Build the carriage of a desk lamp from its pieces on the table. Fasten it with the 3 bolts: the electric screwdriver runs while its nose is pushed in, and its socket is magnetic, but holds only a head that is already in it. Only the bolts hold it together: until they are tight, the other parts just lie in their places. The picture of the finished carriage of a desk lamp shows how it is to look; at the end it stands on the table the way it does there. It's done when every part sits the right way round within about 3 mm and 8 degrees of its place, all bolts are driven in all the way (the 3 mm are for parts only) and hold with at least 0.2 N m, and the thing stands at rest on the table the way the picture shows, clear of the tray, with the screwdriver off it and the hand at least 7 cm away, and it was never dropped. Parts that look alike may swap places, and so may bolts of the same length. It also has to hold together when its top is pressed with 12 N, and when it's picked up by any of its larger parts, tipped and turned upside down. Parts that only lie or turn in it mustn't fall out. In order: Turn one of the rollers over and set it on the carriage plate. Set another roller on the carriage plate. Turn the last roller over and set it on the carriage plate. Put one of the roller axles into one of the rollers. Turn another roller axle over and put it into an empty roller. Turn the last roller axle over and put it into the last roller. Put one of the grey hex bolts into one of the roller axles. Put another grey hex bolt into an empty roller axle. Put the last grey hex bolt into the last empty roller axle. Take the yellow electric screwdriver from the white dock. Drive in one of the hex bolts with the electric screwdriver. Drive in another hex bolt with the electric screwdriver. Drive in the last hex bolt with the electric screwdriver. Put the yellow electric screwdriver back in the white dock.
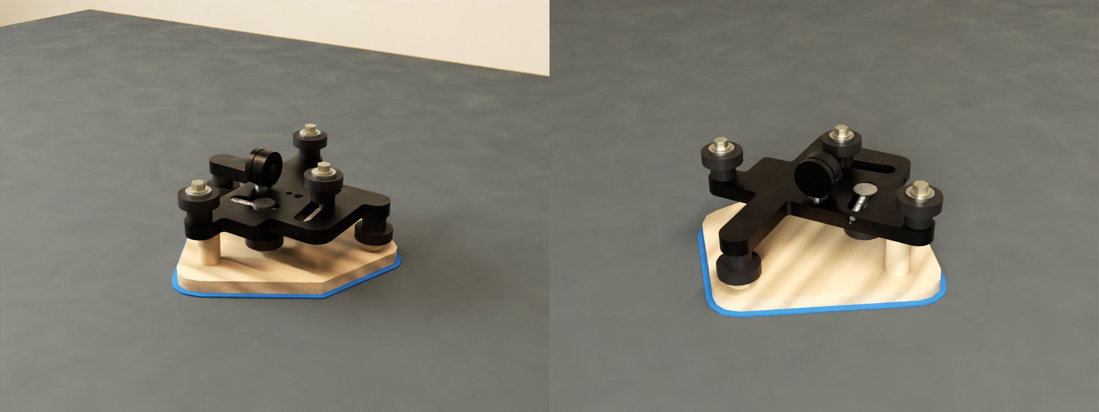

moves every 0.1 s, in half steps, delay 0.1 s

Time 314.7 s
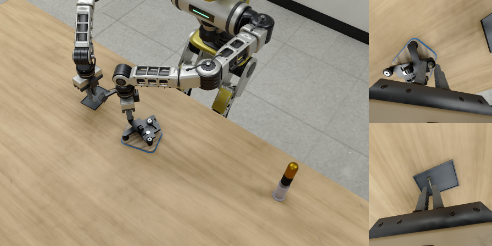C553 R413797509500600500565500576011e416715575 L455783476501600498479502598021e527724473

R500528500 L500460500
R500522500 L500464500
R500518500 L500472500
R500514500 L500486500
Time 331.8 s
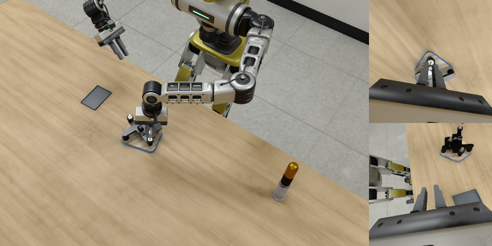C553 R447763532549578462439499421018e419722625 L476782450496600494400496494011e550724459

L497508497508500488500
L499510498
L502510499500500500500
L502510499
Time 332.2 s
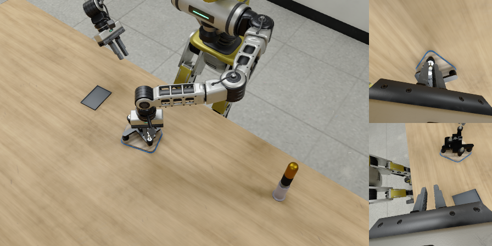C553 R447763532549578462439499421018e419722625 L475784450503600499400503494011e546725461

L500510500
L500510500
L500508500
hold
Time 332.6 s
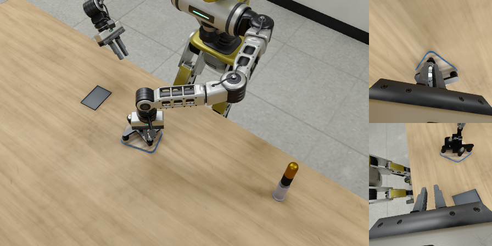C553 R447763532549578462439499421018e419722625 L476786450502600499400502495011e546726460

hold
hold
hold
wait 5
L499502498500484500500
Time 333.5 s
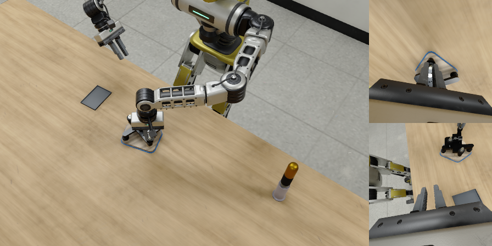C553 R447763532549578462439499421018e419722625 L476786450502600499400502495011e546726460

L499504498500442500500
L500506500500406500500
L501504502500394500500
L501506502500392500500
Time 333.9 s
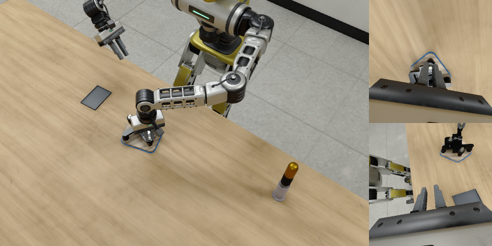C553 R447763532549578462439499421018e419722625 L476786449502600500420502441011e546726461

L501506502500392500500
L500504500500390500500
L500504500500390500500e504494499
L500504500500392500500
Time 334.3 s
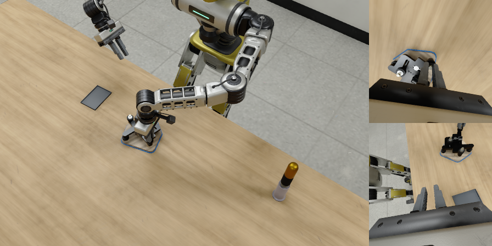C553 R447763532549578462439499421018e419722625 L476787450501600502488502401011e547726460

L500504500500392500500
L500504500500390500500
L500504500500390500500
L500504500500392500500
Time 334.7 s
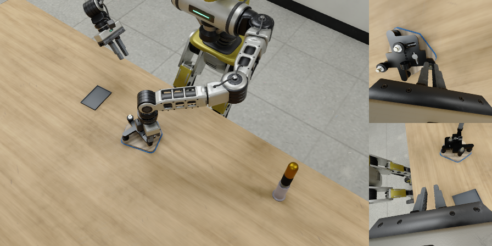C553 R447763532549578462439499421018e419722625 L476787450499600502555502416011e548726460

L500504500500392500500
L500504500500392500500
L500504500500390500500
L500504500502390499500
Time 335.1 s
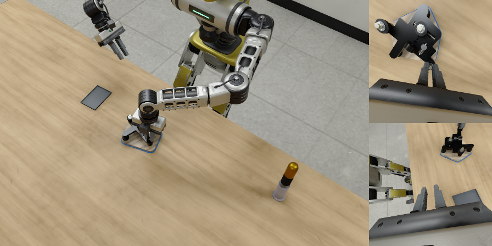C553 R447763532549578462439499421018e419722625 L476787450497600501598503481011e549726460

L500504500502392499500
L500504500500392500500
L500504500499390498500e496492501
L499504498500390500500
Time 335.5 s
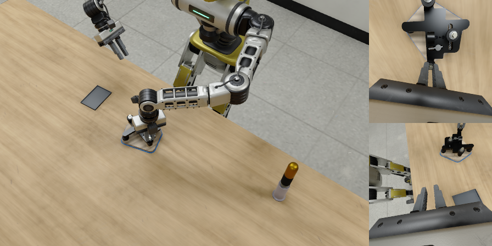C553 R447763532549578462439499421018e419722625 L476787450497600499581503558011e549726460

L499504498500392500500
L500504500500426500500
L500504500500508500500
L501504502500578500500
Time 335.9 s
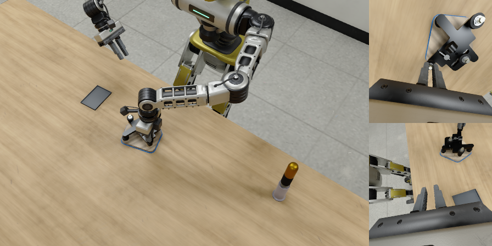C553 R447763532549578462439499421018e419722625 L476787450498600498540503592011e548725460

L501504502500606500500
L500504500500612500500
L500504500500612500500
L500504500500612500500
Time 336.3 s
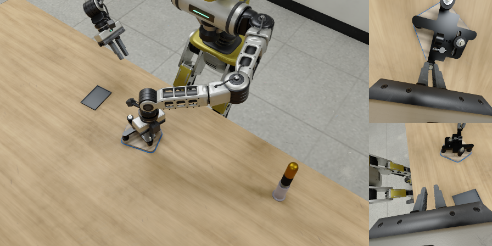C553 R447763532549578462439499421018e419722625 L476787450497600500593503536011e549726460

L502504499499612498500
L502504499499612498500
L502504499500612500500
L502504499500614500500
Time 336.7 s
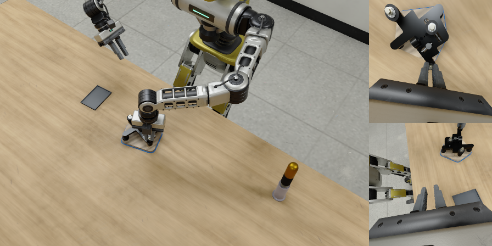C553 R447763532549578462439499421018e419722625 L476787450498600501594502467011e548726460

L502504499500614500500
L502504499500612500500
L502504499500612500500
L500504500499612498500
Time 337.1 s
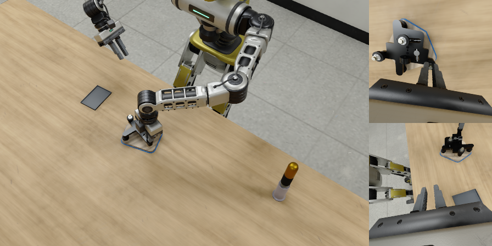C553 R447763532549578462439499421018e419722625 L476787450499600503531503405011e547726460

L500504500499612498500
L502504499500612500500
L502504499500614500500
L501504497500614500500
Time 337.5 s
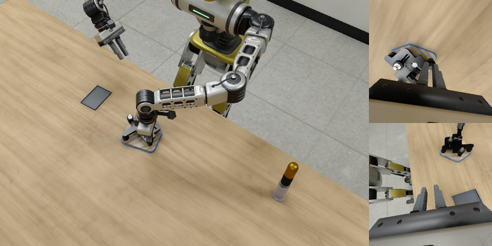C553 R447763532549578462439499421018e419722625 L476787450501600502462502408011e546726461

L499504498500612500500
L499504498500612500500
L500504500500612500500
L500504500500612500500
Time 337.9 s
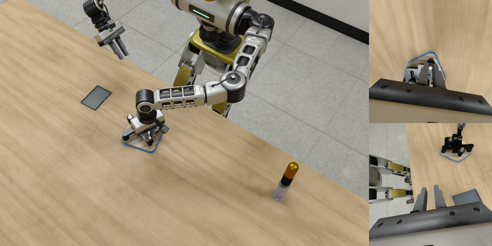C553 R447763532549578462439499421018e419722625 L476787450502600500407502464011e546726461

L500504500500612500500
L500504500500614500500
L500502500500614500500
L500502500500612500500
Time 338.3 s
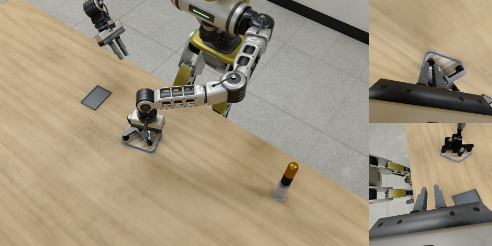C553 R447763532549578462439499421018e419722625 L476787450501600498415502553011e547726460

L500502500500612500500
L500502500499594498500
L500500500499552498500
L500498500
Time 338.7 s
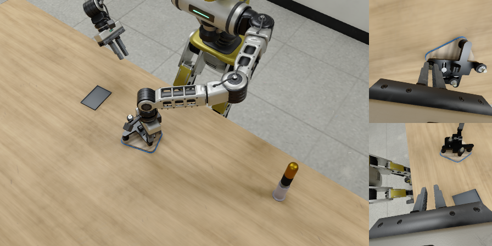C553 R447763532549578462439499421018e419722625 L476787450500600497463502593011e547726460

L500496500
L500494500
hold
hold
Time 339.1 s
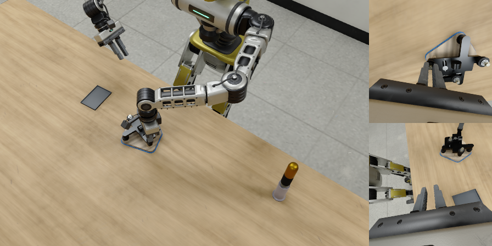C553 R447763532549578462439499421018e419722625 L476787450500600498463502593011e547725460

hold
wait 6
L500494500
hold
hold
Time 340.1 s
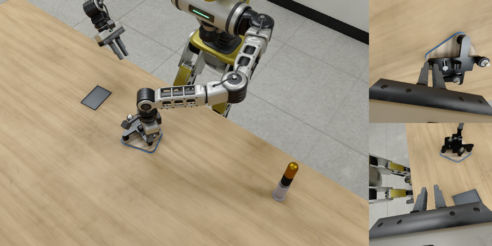C553 R447763532549578462439499421018e419722625 L476787450500600498463502593011e547725460

L500494500
hold
hold
hold
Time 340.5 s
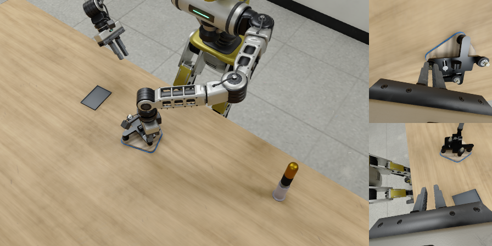C553 R447763532549578462439499421018e419722625 L476787450500600498463502593011e547725460

hold
R500500500
hold
hold
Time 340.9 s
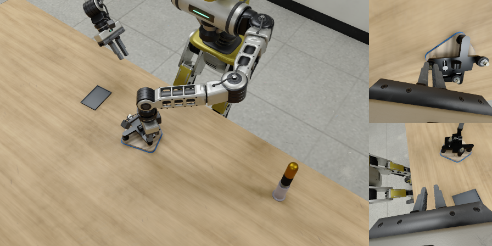C553 R447763532549578462439499421018e419722625 L476786450500600498463502593011e547725460

hold
hold
hold
hold
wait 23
